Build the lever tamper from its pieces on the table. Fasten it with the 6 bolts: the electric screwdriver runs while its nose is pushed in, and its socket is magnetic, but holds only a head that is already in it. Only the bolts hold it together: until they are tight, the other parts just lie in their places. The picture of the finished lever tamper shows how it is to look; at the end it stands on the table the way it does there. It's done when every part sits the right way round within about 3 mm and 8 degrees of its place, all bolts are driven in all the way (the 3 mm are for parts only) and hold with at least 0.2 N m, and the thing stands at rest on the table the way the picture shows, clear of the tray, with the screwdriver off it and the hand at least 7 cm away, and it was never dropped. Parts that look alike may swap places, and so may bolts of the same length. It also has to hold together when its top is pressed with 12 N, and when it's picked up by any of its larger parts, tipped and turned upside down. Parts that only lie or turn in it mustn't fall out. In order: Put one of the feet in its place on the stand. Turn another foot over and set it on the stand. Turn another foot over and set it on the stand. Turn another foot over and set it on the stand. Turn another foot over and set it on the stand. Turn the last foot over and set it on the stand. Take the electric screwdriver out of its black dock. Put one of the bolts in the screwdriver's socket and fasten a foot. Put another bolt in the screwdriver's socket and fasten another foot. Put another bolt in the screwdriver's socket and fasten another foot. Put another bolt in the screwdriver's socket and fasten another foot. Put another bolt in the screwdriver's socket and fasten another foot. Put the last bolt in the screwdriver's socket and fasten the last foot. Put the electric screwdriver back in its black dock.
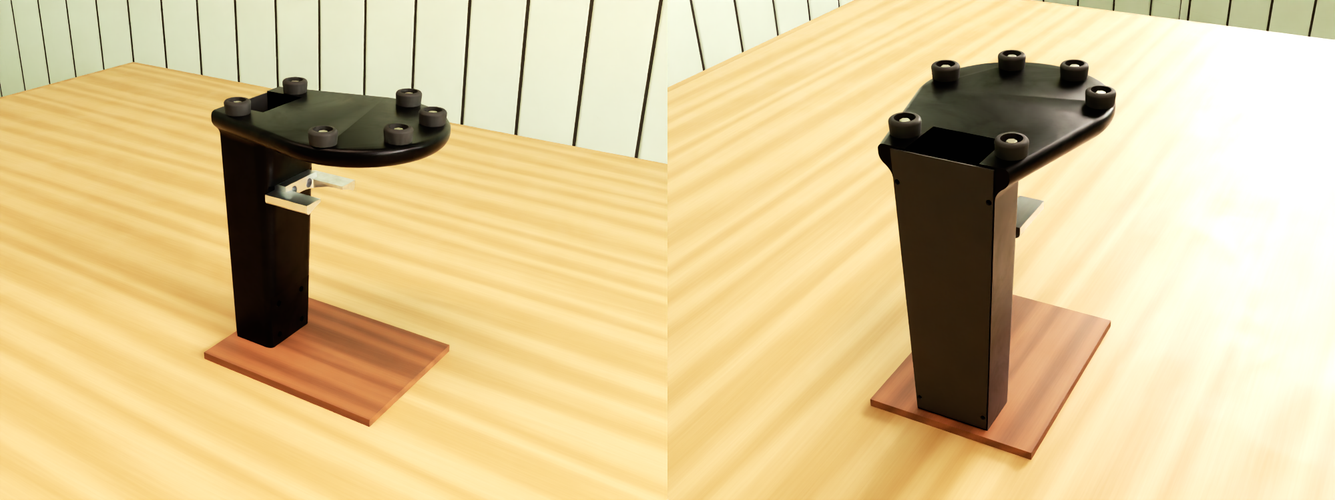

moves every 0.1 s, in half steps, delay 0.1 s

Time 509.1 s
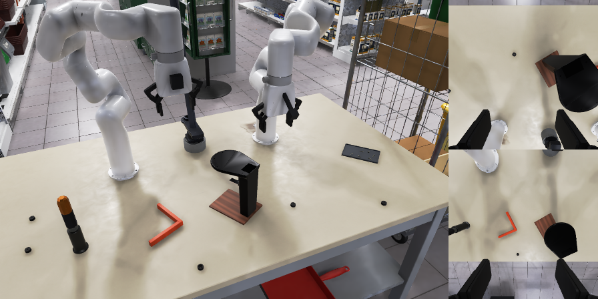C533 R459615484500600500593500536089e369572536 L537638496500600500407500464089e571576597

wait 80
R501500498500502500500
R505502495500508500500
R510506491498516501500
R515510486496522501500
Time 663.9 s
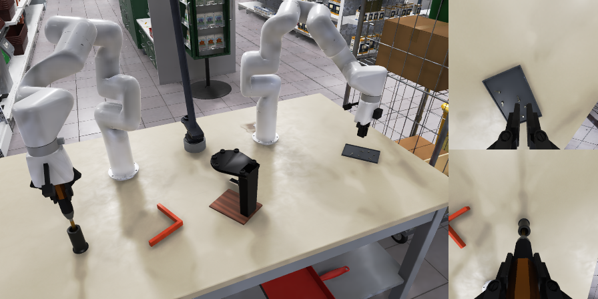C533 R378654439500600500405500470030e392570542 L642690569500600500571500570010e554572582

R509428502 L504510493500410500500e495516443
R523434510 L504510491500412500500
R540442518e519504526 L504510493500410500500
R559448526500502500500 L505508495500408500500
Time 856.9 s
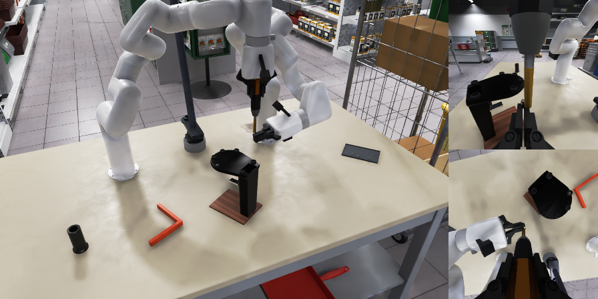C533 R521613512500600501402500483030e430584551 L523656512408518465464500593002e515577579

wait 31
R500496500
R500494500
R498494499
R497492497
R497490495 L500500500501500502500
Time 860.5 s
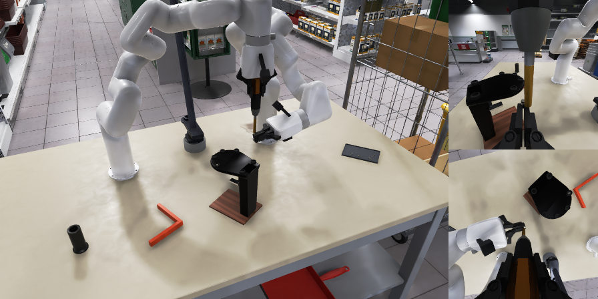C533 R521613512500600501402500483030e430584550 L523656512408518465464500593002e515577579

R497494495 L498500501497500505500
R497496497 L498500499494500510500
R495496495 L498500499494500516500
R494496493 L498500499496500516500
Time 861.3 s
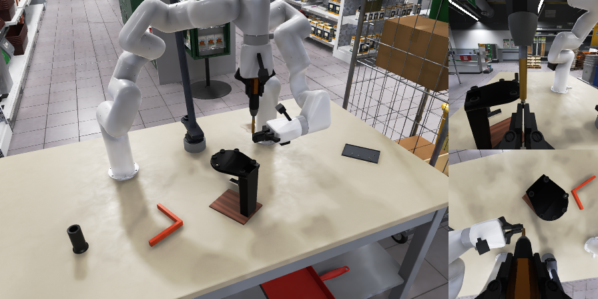C533 R519612510500600501402500483030e429584550 L522656511407504464464500593002e532573579

R501506502
R501506502
hold
hold
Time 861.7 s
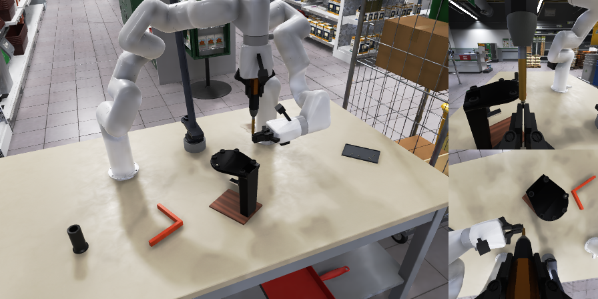C533 R519612510500600500401500483030e429584550 L522656511407505465465500594002e532573579

L500498500
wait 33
R502504501
R502502501
R502502501
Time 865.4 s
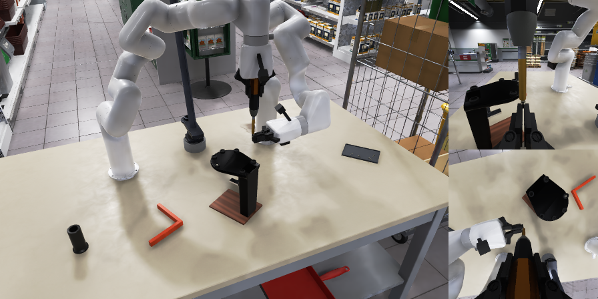C533 R520612510500600500401500483030e430584550 L522656511407505465465500594002e532573579

R502502501
R505502503
R507500502 L500498500
hold
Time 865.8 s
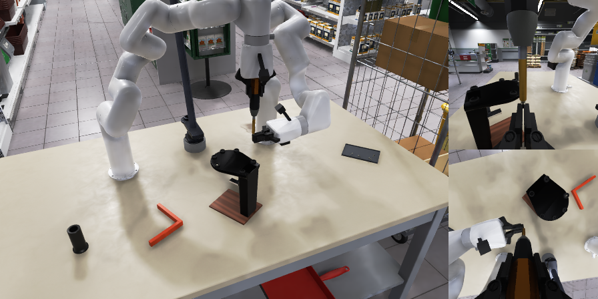C533 R520612510500600501402500483030e430584550 L522656511407505465465500594002e532573579

R504500499
R504500501
R507500502
hold
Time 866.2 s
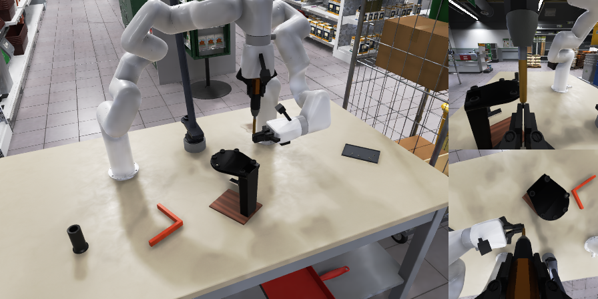C533 R521612510499600501401499483030e432585549 L522656511407505465465500594002e532573579

hold
R504500501 L500500500501500498500
L500500500502500493500
L500498500505500486500
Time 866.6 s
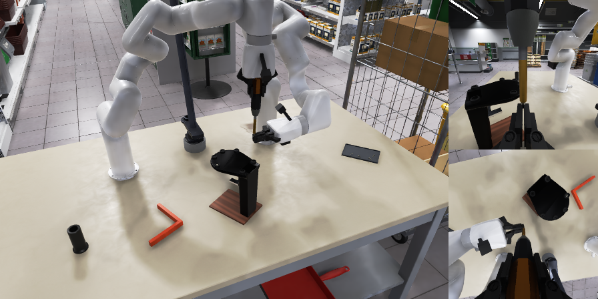C533 R521612511498600500401498483030e432586549 L523656511407508464464500593002e528573579

L500496500506500484500
L500496500505500486500
L500498500504500491500
hold
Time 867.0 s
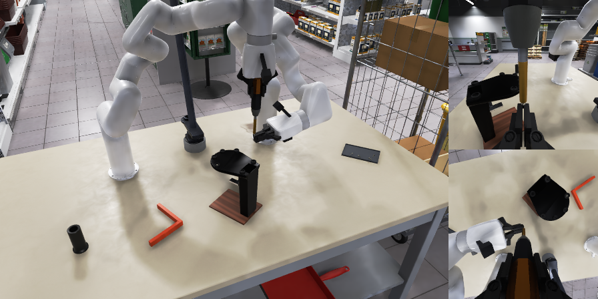C533 R521612511498600500402498483030e432586549 L523656512408518465464500593002e517576579

L498498499
hold
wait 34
R500500500501496498500
R500498500501492498500
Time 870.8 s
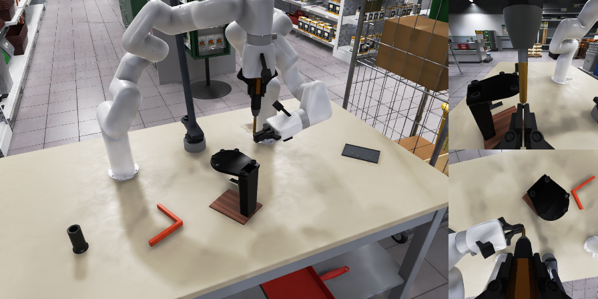C533 R521612511498600500402498483030e432586549 L523656511408519465464500593002e515577579

R498498499501488498500
R496498499501482498500
R496498499501470498500
R498498499500458500500
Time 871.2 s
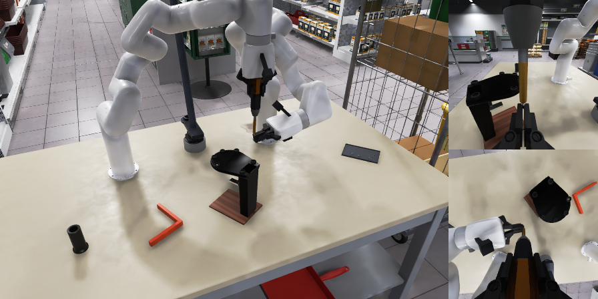C533 R521612510499600500404499474030e431585549 L523656511408519465464500593002e515577579

R499498498500450500500
R498498499500444500500
R498498499500440500500
R500498500500440500500e491492488
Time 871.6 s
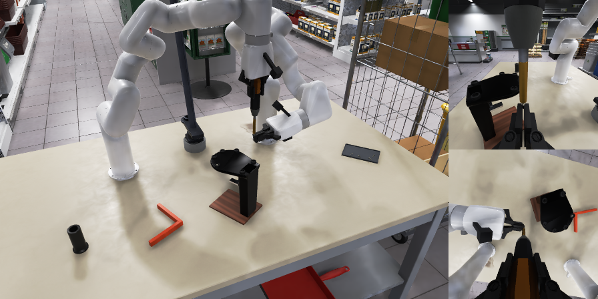C533 R520612510500600500420500440030e430584549 L523656511408519465464500593002e515577579

R500498500500440500500
R500498500500440500500
R500498500500440500500
R500498500500440500500
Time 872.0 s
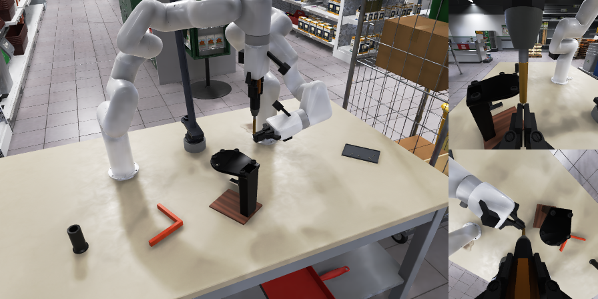C533 R520612510499600500455500411030e428582547 L523656511408518465464500593002e515577579

R498498499500446500500
R498498499500456500500
R495496497500472500500
R495498497498488501500
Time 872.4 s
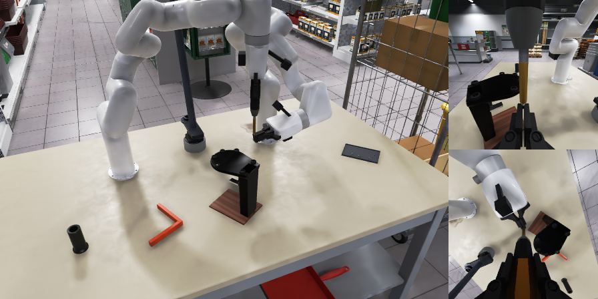C533 R520612510500600500494500400030e427582546 L523656511408518465464500593002e515577579

R495498497
R495498497
R495498497499500502500
hold
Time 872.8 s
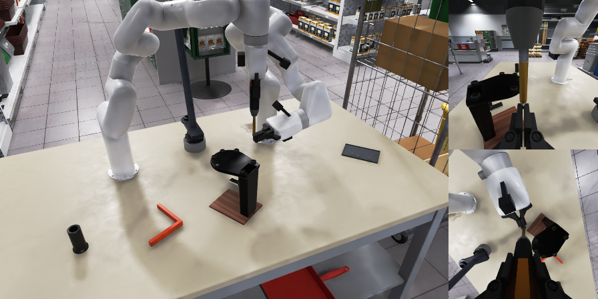C533 R519612510501600501500501400030e426581546 L523656511408518465464500593002e514577579

hold
L500500500
hold
hold
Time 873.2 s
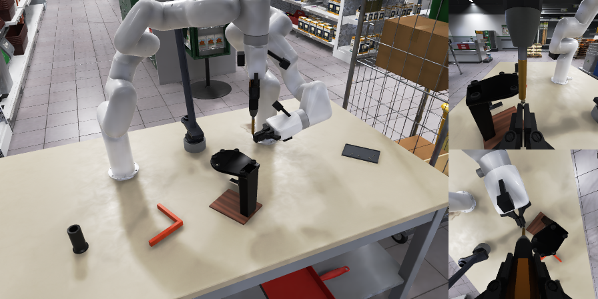C533 R519612510499600500500500400030e426581546 L523656511408518465464500593002e515577579

hold
hold
hold
hold
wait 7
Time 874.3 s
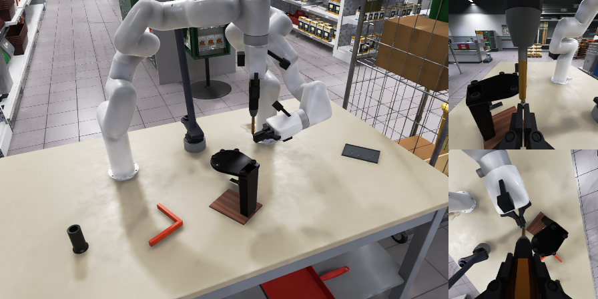C533 R519612510499600500500500400030e426581546 L523656511408518465464500593002e515577579

hold
hold
hold
hold
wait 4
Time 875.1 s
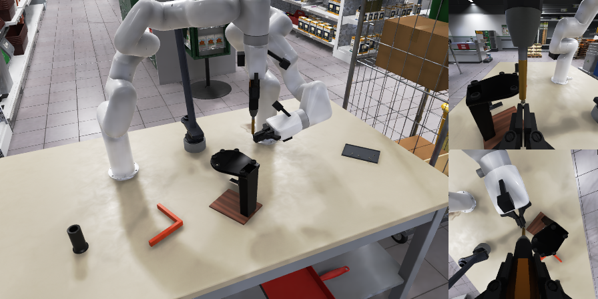C533 R519612510499600500500500400030e426581546 L523656511408518465464500593002e515577579

hold
hold
hold
hold
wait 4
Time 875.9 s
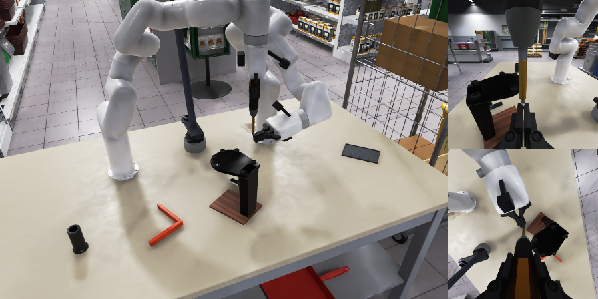C533 R519612510499600500500500400030e426581546 L523656511408518465464500593002e515577579

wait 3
R500496500
R500494500
R499490498
hold
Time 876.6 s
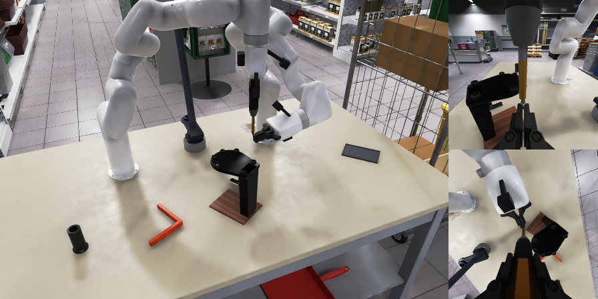C533 R519612510499600500500500400030e427581546 L523656511408518465464500593002e515577579

R500496500 L498500501499500504500
L496502501497500511500
R501496502 L498504501493500514500
L498502501493500514500e576480504
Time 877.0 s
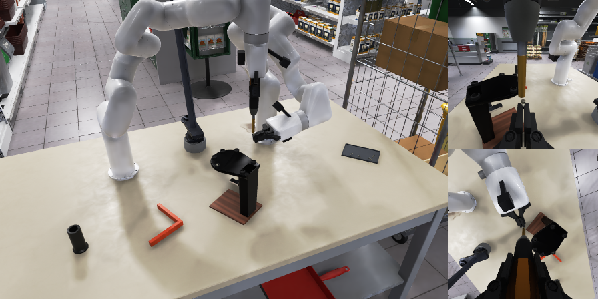C533 R519611510499600500500500400030e427581545 L522656511408514465464500593002e519576579

R501500502 L498500499495500512500
R502504501 L499500498498500507500
R502504499
R500504500 L500498500
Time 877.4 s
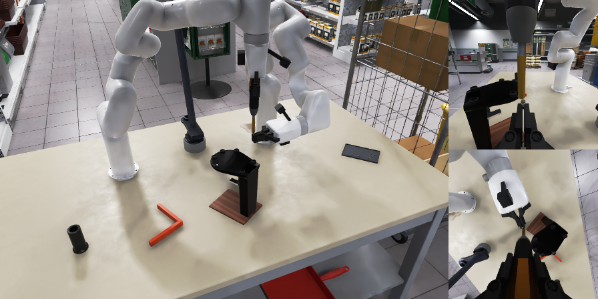C533 R519611510499600500500500400030e427582546 L522656511407504464464500593002e533572580

R500504500
hold
hold
hold
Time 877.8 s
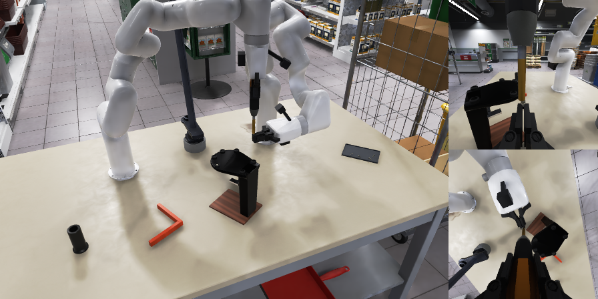C533 R520612510499600500500500400030e427581546 L522656511407505464464500593002e532572580

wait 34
R501500502
R502500501
R505500503
hold
R503500503
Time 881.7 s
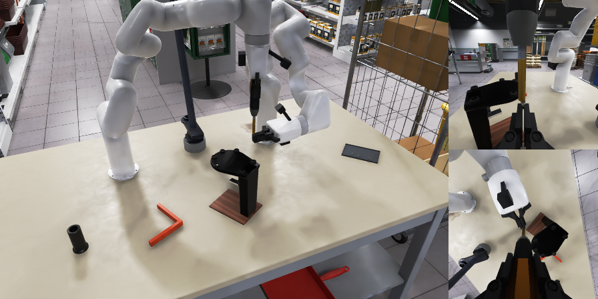C533 R520612510499600500500500400030e428582546 L522656511407505464464500593002e532572580

R503500503
R505500505
R505500503
R504500501
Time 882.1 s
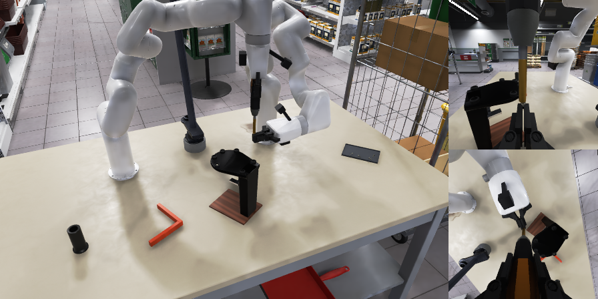C533 R521612511498600500500500400030e429582546 L522656511407505464464500593002e532572580

R504496499 L500500500
L500502500501500496500
L502500499505500488500
L502500499508500483500
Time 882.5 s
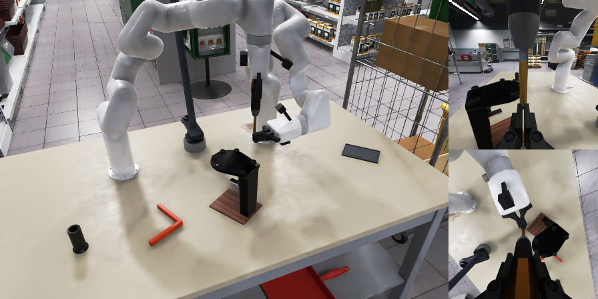C533 R521613511498600500500500400030e429583546 L522656511407506464464500593002e531573579

L500498500506500484500
L500498500503500489500
L500500500502502493500
hold
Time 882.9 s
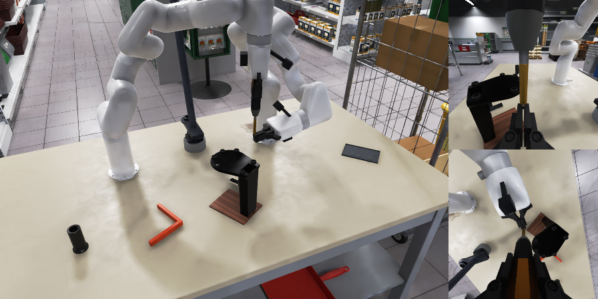C533 R521612511498600499500499400030e429583546 L523656511408517464464500593002e516576579

hold
L498500501
hold
hold
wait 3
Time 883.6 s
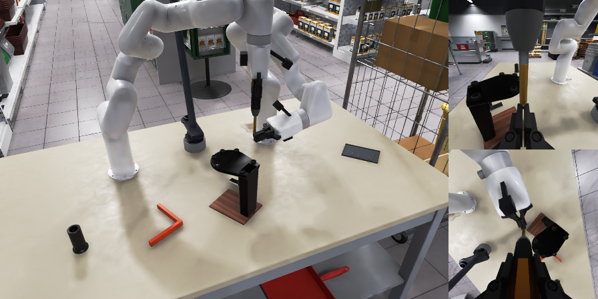C533 R521612511498600500500500400030e429583545 L523656511408518465465500594002e516577579

hold
hold
hold
hold
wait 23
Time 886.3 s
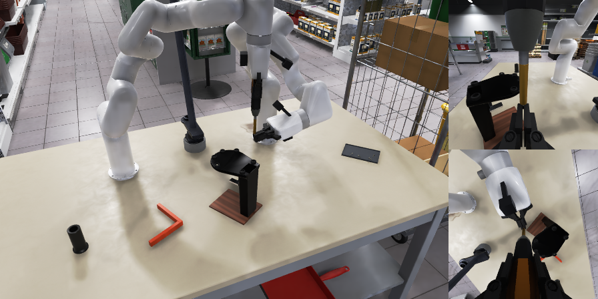C533 R521612511498600500500500400030e429583545 L523656511408518465465500594002e516577579

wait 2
R500496500
R498498499
R495498497 L500502500499500498503
hold
R496498499
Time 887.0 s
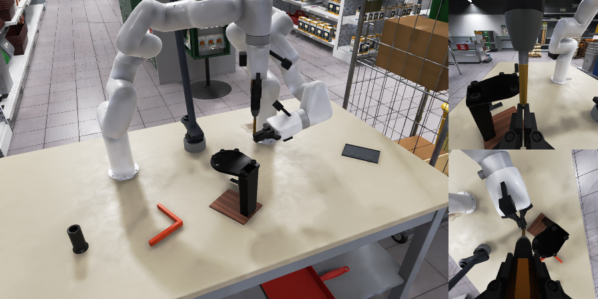C533 R520613511499600500500500400030e428582546 L523656511408519465465501594003e515577579

R496498501 L505502503
R491500496 L514504505
R478502487500504500500 L525506510497500497500
R465500478500510500500e457476495 L539510514491502490500
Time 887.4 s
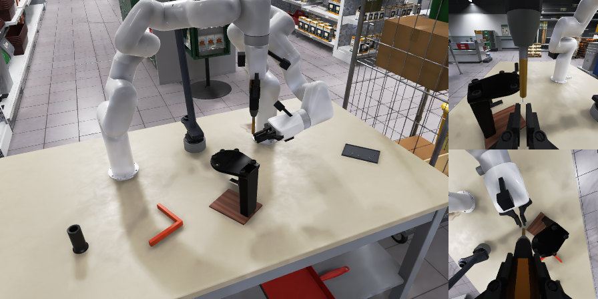C533 R519613510499600500499500400030e427581546 L525656512408519465465501594008e517576579

R453500471500518500500 L555518520482506480500
R441502466500524500500 L570522522475510469500
R432504462500526500500 L579524524469512463500e532492497
R429504461500528500500 L586526526466516457500
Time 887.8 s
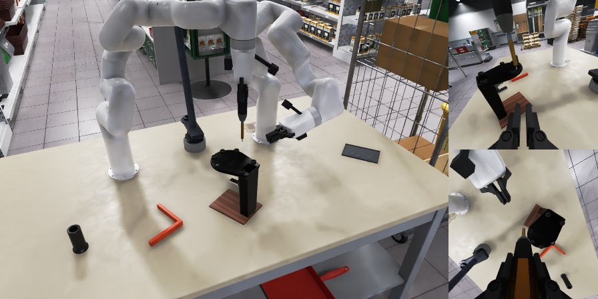C533 R508614503500600500485500401030e415575544 L538661517411529466471521594008e523575577

R429506459500528500500 L591528531463522454500
R433508460501526502500 L590528534465526454500
R438506461501526502500e428500426 L592526533467526455500e532492510
R447504467502522499500 L591524531467528455500
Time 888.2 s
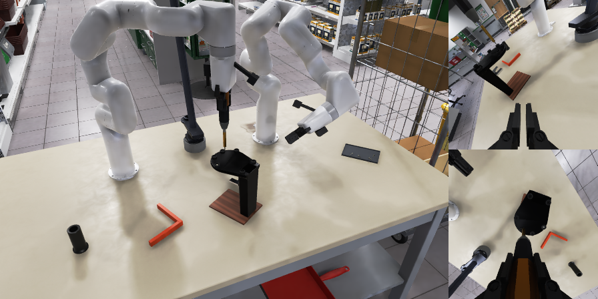C533 R493616494499600500465500407030e396571530 L557667524418549469498551586008e531573577

R462500475502516499500 L593526531467532455500
R477498485501510502500 L593526529469536455500
R491496498 L592526527472536456500e538494525
L592528527474538457500
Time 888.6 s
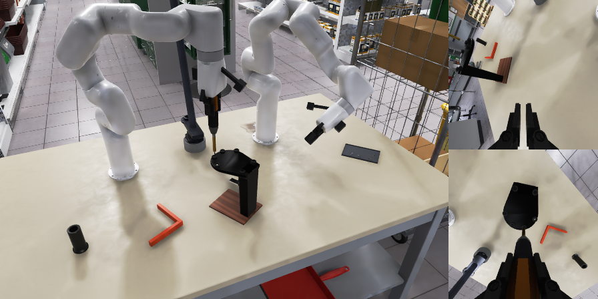C533 R486616489499600500455500411030e387572522 L578672531430566473536565567008e539571581

R499498498 L595528528476540457500
L595528528478544456500
R500498500 L595528530481546460500
L594530533483546461500
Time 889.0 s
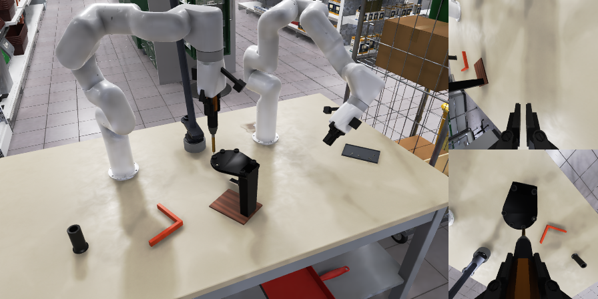C533 R485616489499600500455500411030e387572522 L598678537445581479572558537008e550571589

L596530534485548461500e545508537
L600530533485550461500
L596526532488550464500
L594526533493552465500
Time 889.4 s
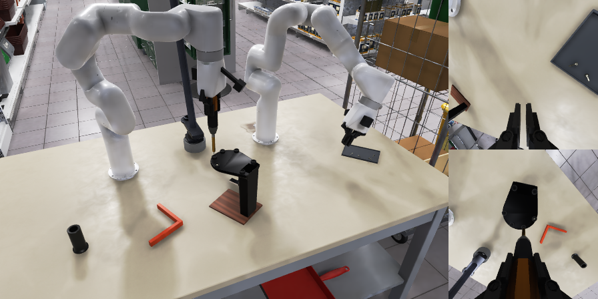C533 R485616489499600500455500411030e387572521 L619685545462591486592538501008e562573599

L594526533496554464500e537516521
L594528535498556463500
L592526533499554467500
L586528528502550470500e537522515
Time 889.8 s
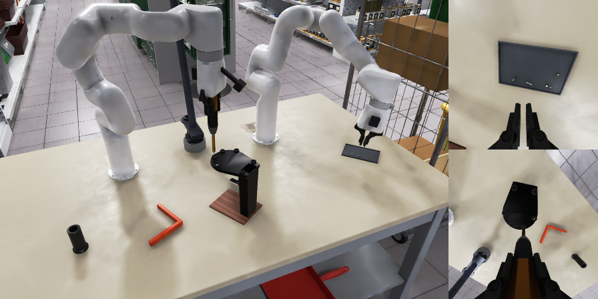C533 R485616489499600500455500411030e387572521 L640690553482598494591514462008e572577606

L578532520503544474500
L559534511505536480500
L536532511505524486500
L517526502502514491500
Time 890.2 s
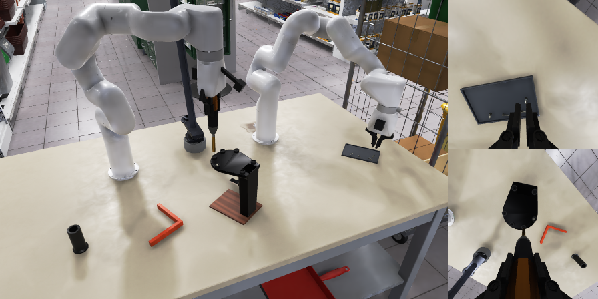C533 R485616489499600500455500411030e387572521 L655697557497600499577502436008e581582610

L507522502
L499516498
hold
hold
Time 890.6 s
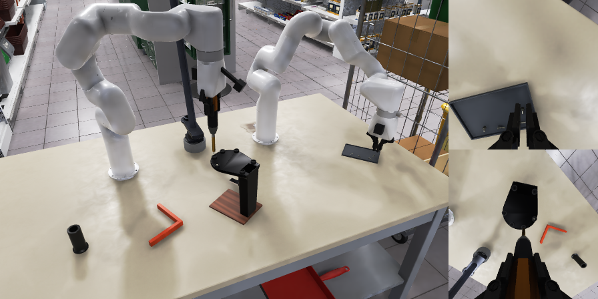C533 R485616489499600500455500411030e387572522 L656701557499600500574500433008e584585610

hold
hold
hold
hold
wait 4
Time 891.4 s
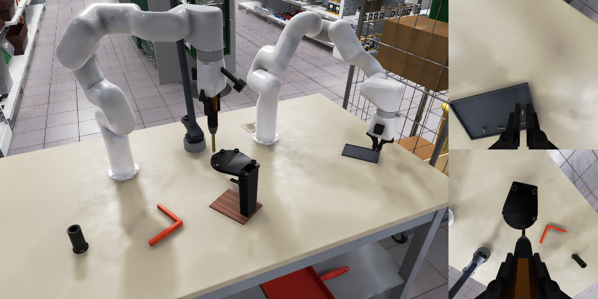C533 R485616489499600500455500411030e387572522 L656701557500600500574500433008e584584610

hold
hold
hold
hold
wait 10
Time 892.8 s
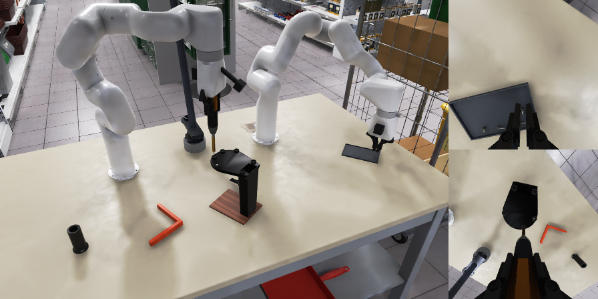C533 R485616489499600500455500411030e387572522 L656701557500600500574500433008e584584610

hold
hold
hold
hold
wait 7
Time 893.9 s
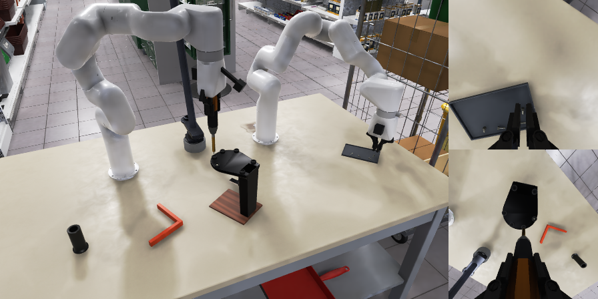C533 R485616489499600500455500411030e387572522 L656701557500600500574500433008e584584610

hold
hold
hold
hold
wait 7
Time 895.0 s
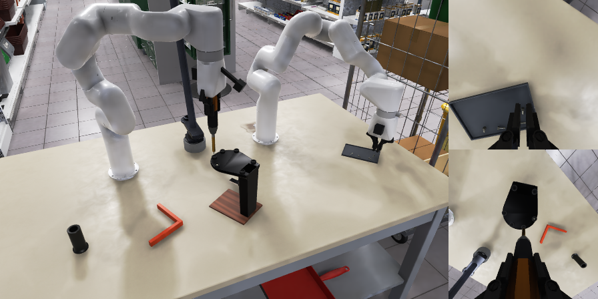C533 R485616489499600500455500411030e387572522 L656701557500600500574500433008e584584610

hold
hold
hold
hold
hold
